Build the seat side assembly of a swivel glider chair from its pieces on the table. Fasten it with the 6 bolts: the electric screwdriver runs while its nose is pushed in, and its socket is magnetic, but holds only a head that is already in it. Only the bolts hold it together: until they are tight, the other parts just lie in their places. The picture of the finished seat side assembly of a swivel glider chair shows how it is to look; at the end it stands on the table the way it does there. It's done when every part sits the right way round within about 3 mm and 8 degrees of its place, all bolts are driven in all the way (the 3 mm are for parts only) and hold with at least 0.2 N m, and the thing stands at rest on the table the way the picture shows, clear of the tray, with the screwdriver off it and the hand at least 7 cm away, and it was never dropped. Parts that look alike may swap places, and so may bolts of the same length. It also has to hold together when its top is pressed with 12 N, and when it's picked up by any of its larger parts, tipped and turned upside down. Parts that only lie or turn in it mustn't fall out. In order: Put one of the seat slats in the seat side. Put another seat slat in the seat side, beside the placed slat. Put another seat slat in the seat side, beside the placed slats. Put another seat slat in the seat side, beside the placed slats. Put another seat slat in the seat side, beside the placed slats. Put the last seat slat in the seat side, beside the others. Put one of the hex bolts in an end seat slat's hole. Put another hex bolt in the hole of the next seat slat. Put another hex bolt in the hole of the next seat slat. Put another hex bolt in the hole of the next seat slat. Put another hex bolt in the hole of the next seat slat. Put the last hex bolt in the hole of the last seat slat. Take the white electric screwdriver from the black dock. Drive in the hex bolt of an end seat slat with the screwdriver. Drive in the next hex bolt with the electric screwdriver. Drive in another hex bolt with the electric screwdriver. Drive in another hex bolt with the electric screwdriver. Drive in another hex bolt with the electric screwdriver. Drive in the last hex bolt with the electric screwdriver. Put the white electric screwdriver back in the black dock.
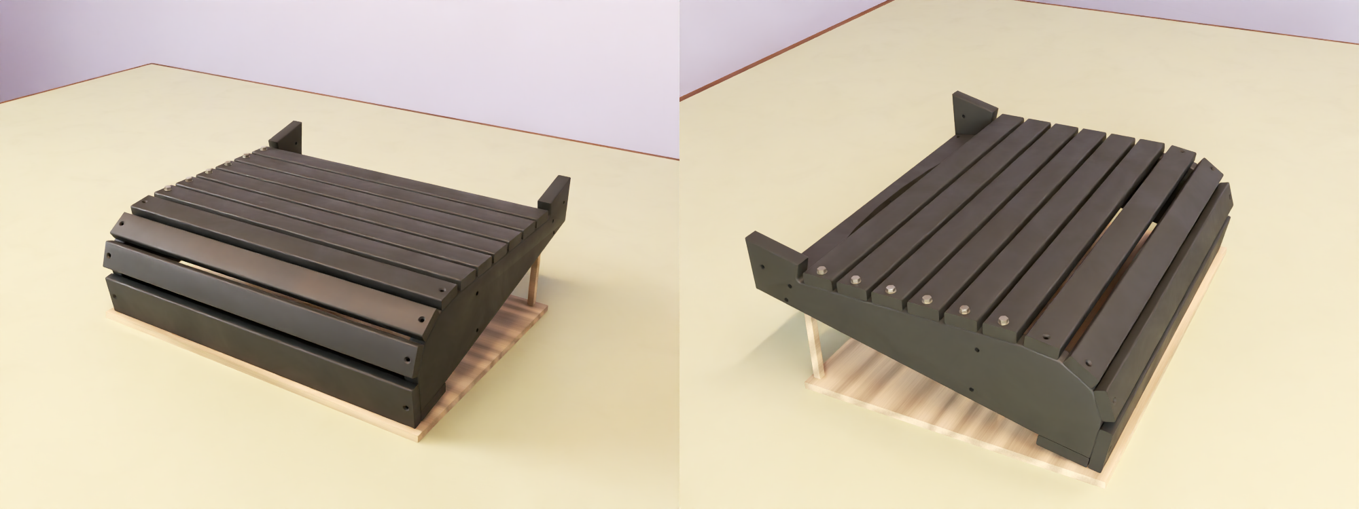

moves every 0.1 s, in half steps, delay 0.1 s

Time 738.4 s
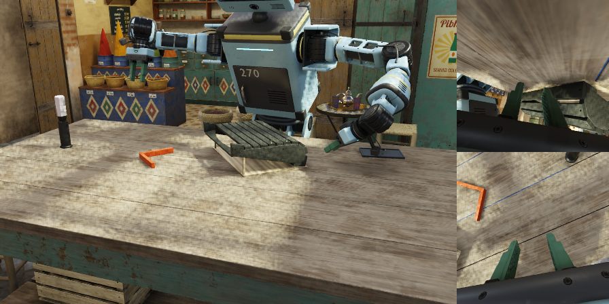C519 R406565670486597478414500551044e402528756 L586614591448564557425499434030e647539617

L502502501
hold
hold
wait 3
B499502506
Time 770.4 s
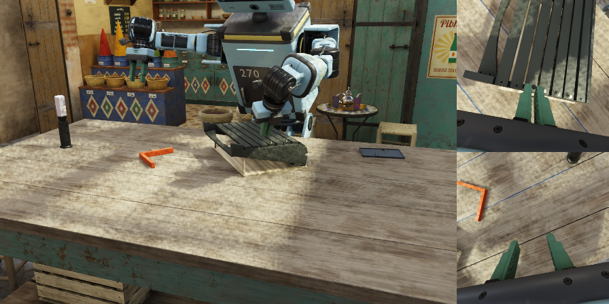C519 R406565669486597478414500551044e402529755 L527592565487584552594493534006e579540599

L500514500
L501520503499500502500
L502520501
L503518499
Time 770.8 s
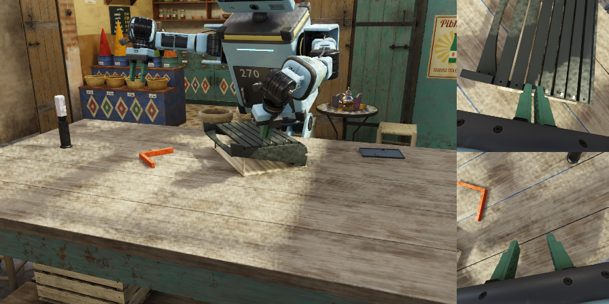C519 R406565669486597478414500551044e402529755 L527595565487584552594494534006e580541599

L501512498
L500508500
L500504500
L500502500
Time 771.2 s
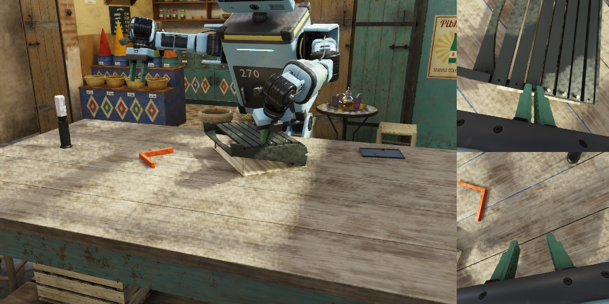C519 R406565669486597478414500551044e402529755 L528598565486584552594494534006e580543599

L500502500
hold
L500502500
hold
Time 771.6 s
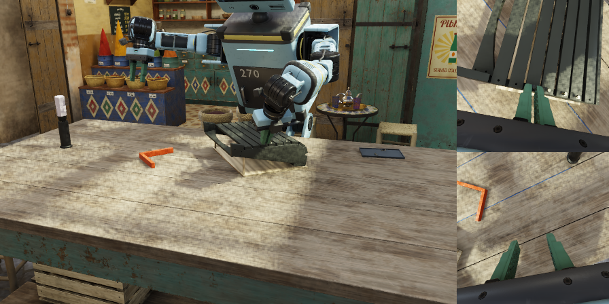C519 R406565669486597478414500551044e402529755 L528598565486584552594494534006e580543599

hold
L500502500
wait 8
L500502500
L500504500
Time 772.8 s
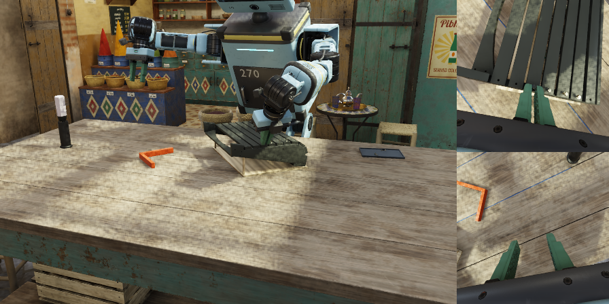C519 R406565669486597478414500551044e402529755 L528599565486584552594494534006e579543599

L500504500
L498504499500500500515
L498502499500500500506
hold
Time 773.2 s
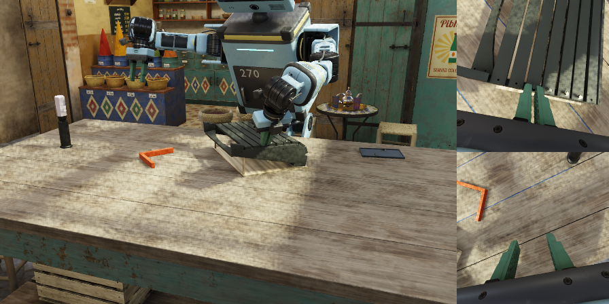C519 R406565669486597478414500551044e402529755 L528600565486584552594494534010e579544599

hold
hold
hold
L501496498
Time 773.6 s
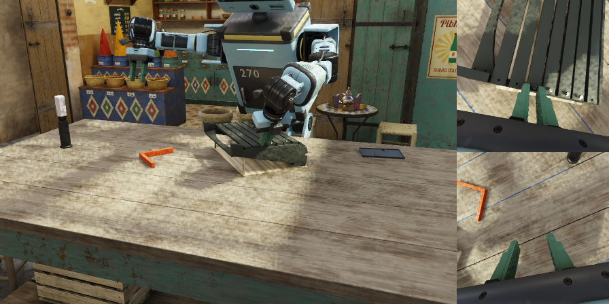C519 R406565669486597478414500551044e402529755 L528600565487584552594494534012e579544599

L503492495
L502486492
L503482490
L504480488500500500514
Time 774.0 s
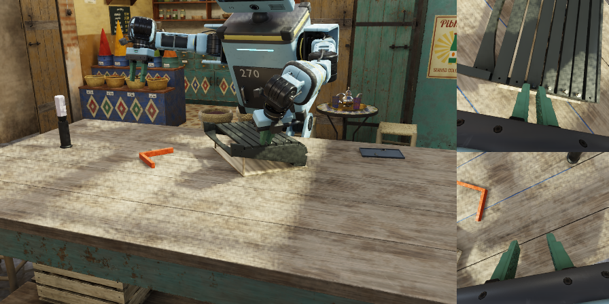C519 R406565669486597478414500551044e402529755 L528598564487584552594494534012e578543599

L504482488
L501484489
L501488494
L502494496
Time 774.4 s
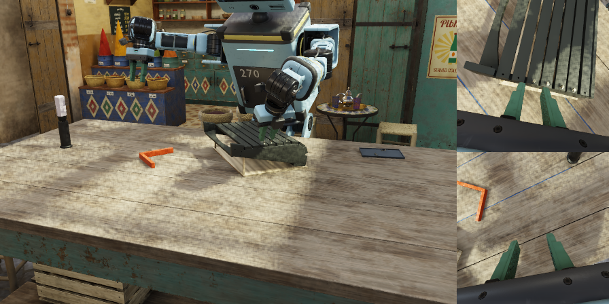C519 R406565669486597478414500551044e402529755 L529594561486584552594494534026e573541600

hold
L500500500
hold
hold
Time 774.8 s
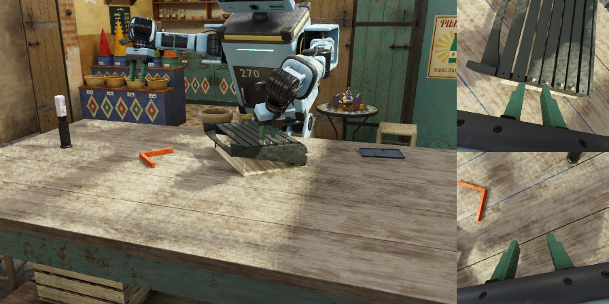C519 R406565669486597478414500551044e402529755 L529593561486584552594494534026e572541600

hold
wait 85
L503500499497500501500
L504500500496500500504
L509500500493502501500
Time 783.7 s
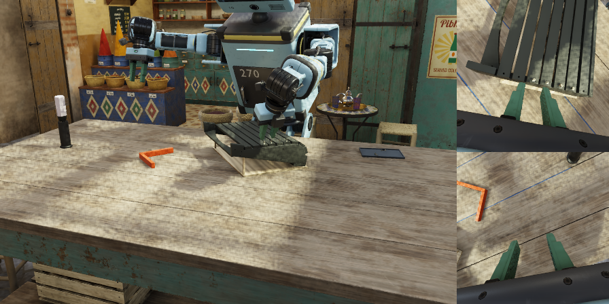C519 R406565669486597478414500551044e402529755 L529593561486585551594495534026e574541600

L513500502487504503500
L520502501480506503500
L523502503478506504500e584484494
L528502503473506504500
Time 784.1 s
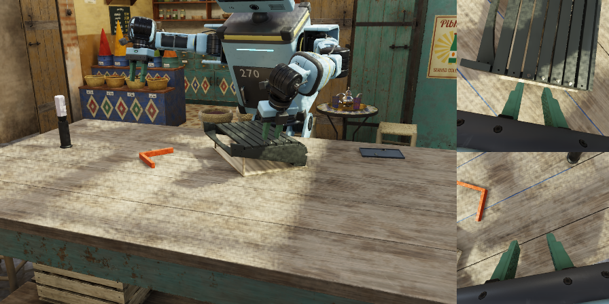C519 R406565669486597478414500551044e402529755 L532593561487590541595500531030e587540598

L530502502470508505500
L533502501469510504500
L535504502467510503500
L534502504468510501500
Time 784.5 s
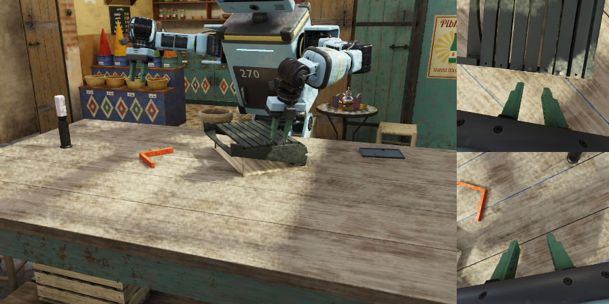C519 R406565669486597478414500551044e402529755 L538594562486596523597508525030e605536598

L533502506468510501500
L531502505468510501500
L534502504468510501500
L533500501469508500500
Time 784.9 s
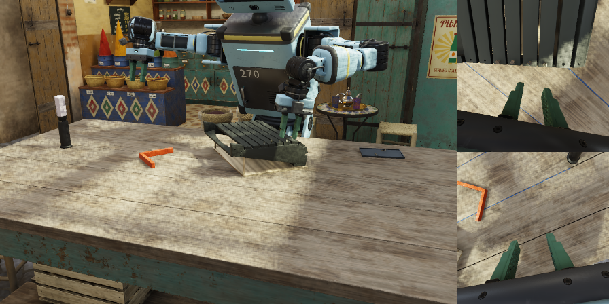C519 R406565669486597478414500551044e402529755 L546594563486599499598514514030e620535602

L532500503467508499500e550492521
L532500503467510499500
L534500504468510497500
L533498501468510497500
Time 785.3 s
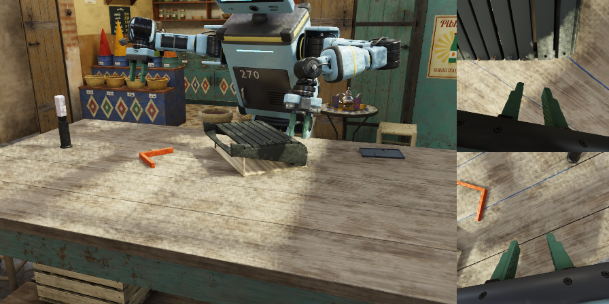C519 R406565669486597478414500551044e402530755 L554594563485595472599516502030e632534607

L533500501469508495500
L533498501467508494500
L531498500467508494500
L530498502469508495500
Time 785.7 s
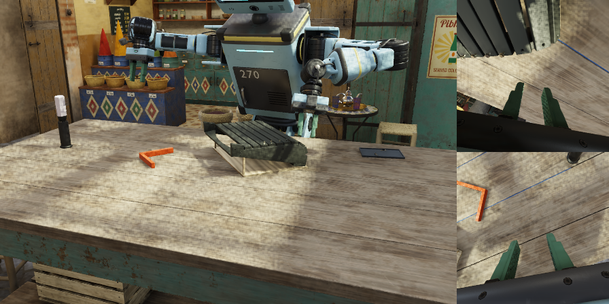C519 R406565669486597478414500551044e402529755 L561594564486585450599511492030e641535612

L532498503469508495500
L529498504471506494500
L528496503474504493500
L523496503478504495500
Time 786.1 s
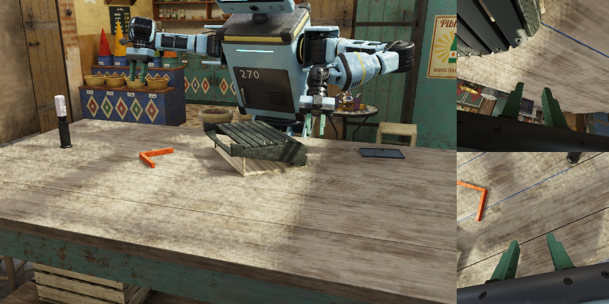C519 R406565669486597478414500551044e402529755 L568593564486572433599505484030e648537618

L517496502483504498500
L513498502488502496500
L506500501495502497500
L502500501498500499500
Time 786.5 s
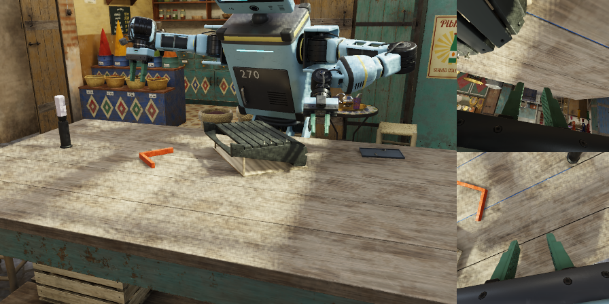C519 R406565669486597478414500551044e402529755 L571593565486565425598500482030e652539621

hold
hold
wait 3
B500500502
B499498511
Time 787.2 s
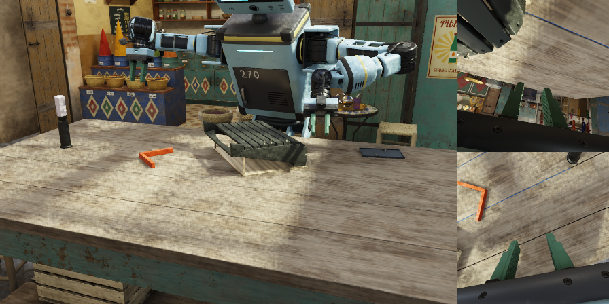C519 R406565669486597478414500551044e402529755 L572593565486564425598500482030e652539622

B498494525
B497490539
L499498502 B497487551
B496485560
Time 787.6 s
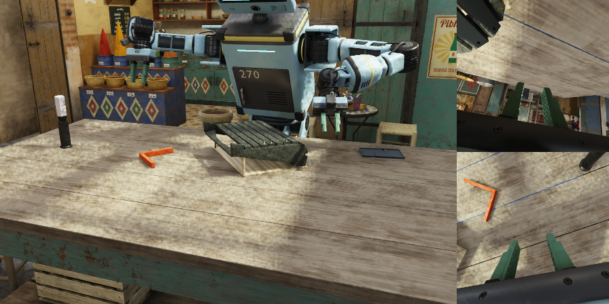C519 R410565658488597477410500543044e399529747 L584593570493564424600500491030e658539631

B496484566
B496483571
B496483571
B495483569
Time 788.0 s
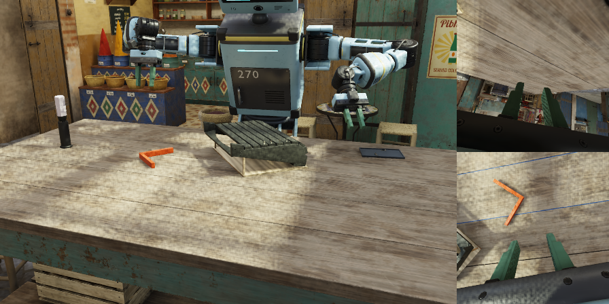C519 R421565636494597475403500523044e393529721 L610592586509564424599500512030e669539660

B496485562
B497487554
B497490543
B498493531
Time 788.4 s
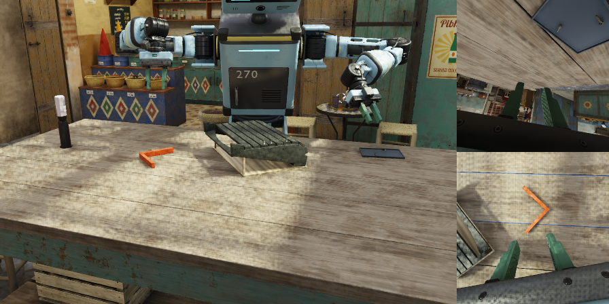C519 R435565619498597474400500505044e391529696 L630592604523564427596500530030e675539689

B499496516
hold
hold
hold
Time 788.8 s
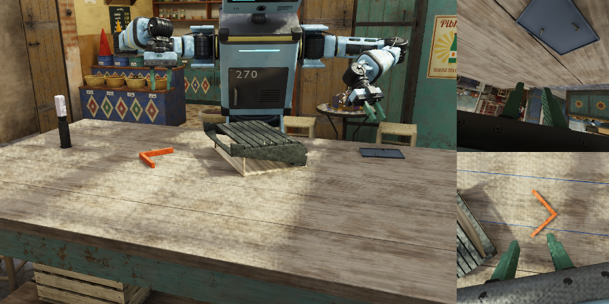C519 R438565616499597474400500501044e392529688 L634592609526564428594500534030e675539699

hold
hold
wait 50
L500504500
L500512500
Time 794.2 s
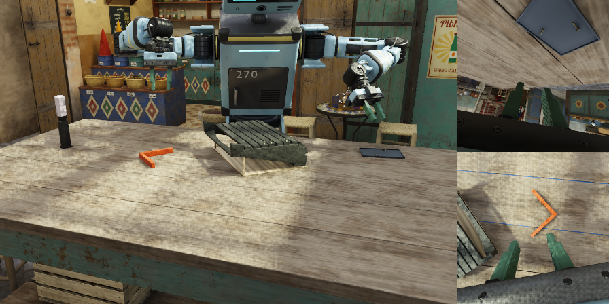C519 R439565616499597474400500501044e392529689 L634592609526564428594500534030e675539699

L502524501
L502534501
L500546500
L499554502
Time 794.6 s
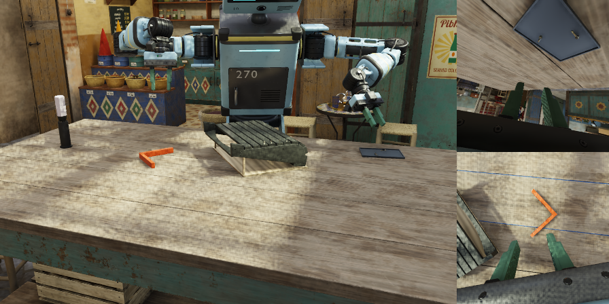C519 R439565616499597474400500501044e392529689 L634598609526564428594500534030e675540698

L497560501
L499560502
L500550500
L500540500
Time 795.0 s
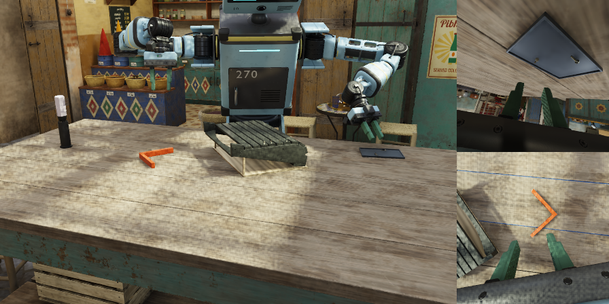C519 R438565616499597474400500501044e392529689 L634611609526564428594500534030e674544694

L498526499
L500516500
hold
L502502501
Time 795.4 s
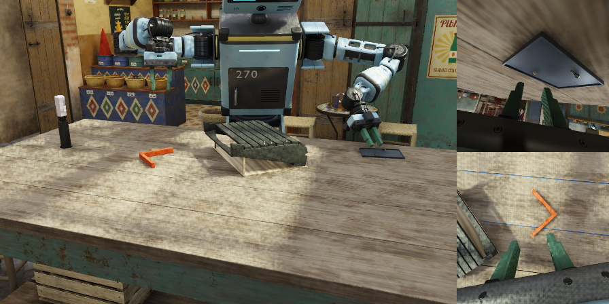C519 R439565616499597474400500501044e392529689 L634617609526564428594500534030e673546692

hold
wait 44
L498502499500502500483
L499506497
L500510496
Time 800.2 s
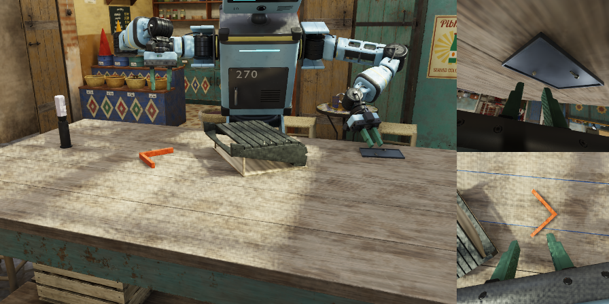C519 R438565616499597474400500501044e392529689 L634617609526564428594500533028e673546692

L500512496
L500512496
L500510496
L500508496
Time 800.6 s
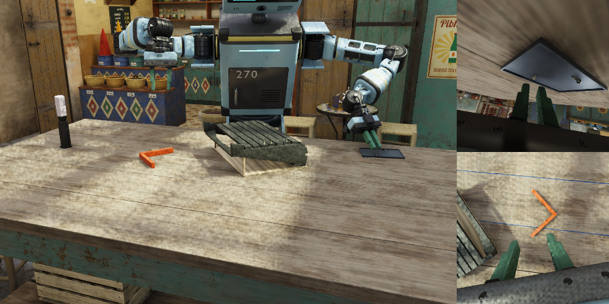C519 R439565616499597474400500501044e392529689 L634619608525564428594500533013e672547691

L500508496
L500510496
L499510497
L500510500
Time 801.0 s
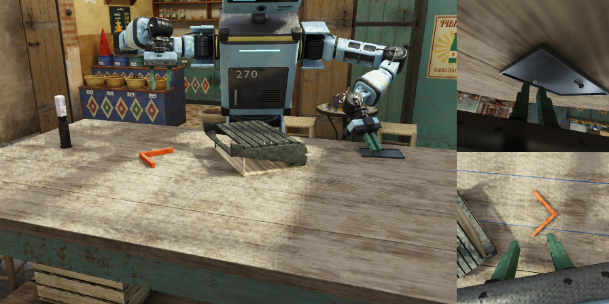C519 R439565616499597474400500501044e392529689 L634621607525564428594500533013e672548690

L500508500e498496495
L500506500
L500504500
hold
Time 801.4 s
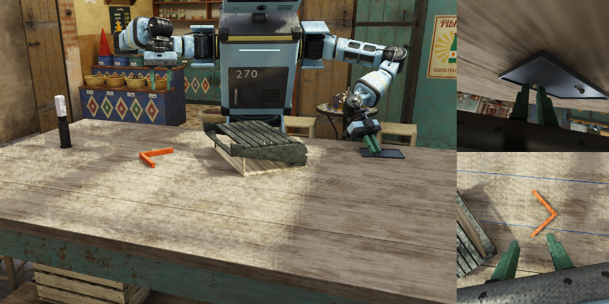C519 R439565616499596474400500501044e392529689 L634623607525564428594500533013e671548689

L500500500
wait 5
L500500500500500500487
hold
hold
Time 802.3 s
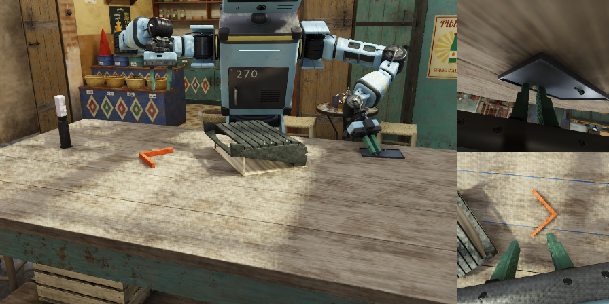C519 R438565616499597474400500501044e392529689 L634623607525564428594500533012e671548689

hold
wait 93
L500498500
L500494500
L500488500
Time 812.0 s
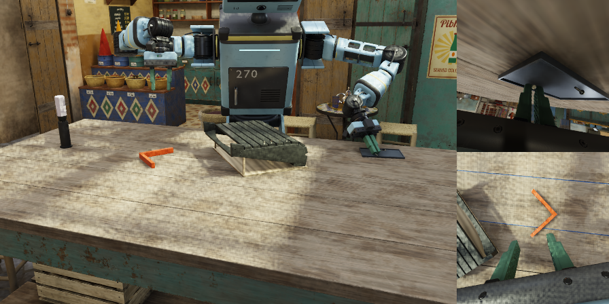C519 R439565616499597474400500501044e392529689 L634623607525564428594500533006e671548689

L497480501502500501500
L496474500504500505500
L493472496509498509500
L490472493512496511500
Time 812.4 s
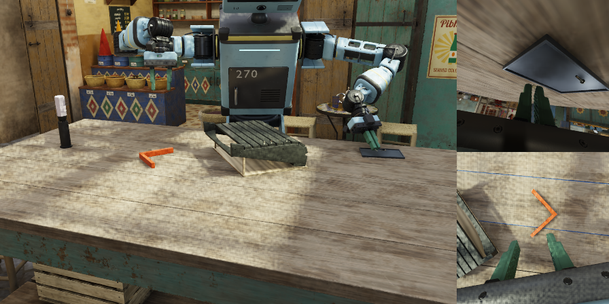C519 R439565616499597474400500501044e392529689 L633618607524567429594501533006e672546690

L488472494518496514500
L483476494520494517500
L480480492523492521500
L480484492526492520500
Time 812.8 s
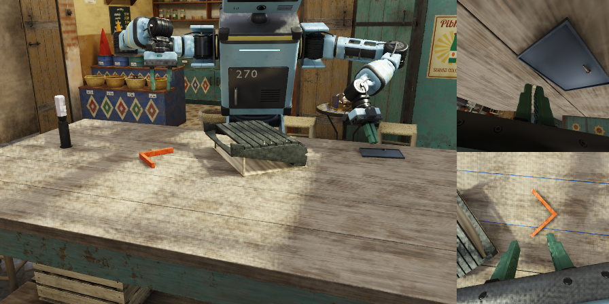C519 R438565616499597474400500501044e392529689 L630612606518578440592507538006e672542689

L478484491528492521500
L476484494528492521500
L478482495526492520500
L478482495528490521500
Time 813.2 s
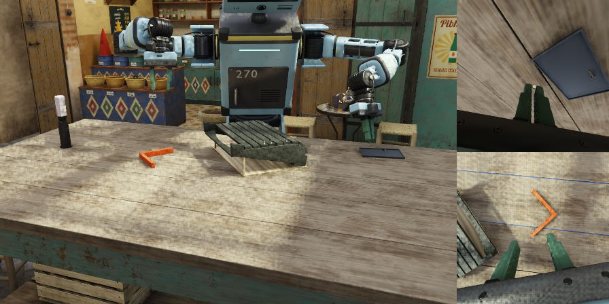C519 R438565616499597474400500501044e392529689 L625609604508590458588513545006e670540684

L477484493528490519500
L477482493528490519500
L476482494528490519500e480486465
L475482496529490517500
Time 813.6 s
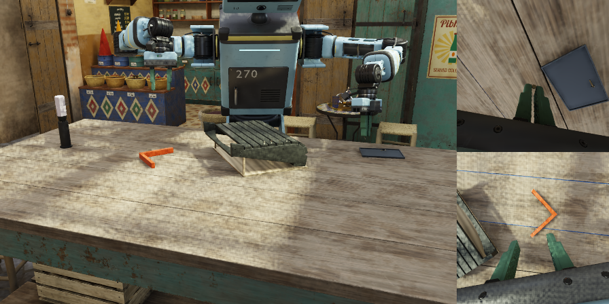C519 R438565616499597474400500501044e392529689 L620605603496598478582516555006e667538677

L474480493528490515500
L476480494528490515500
L476482494530490515500
L477482493530490515500
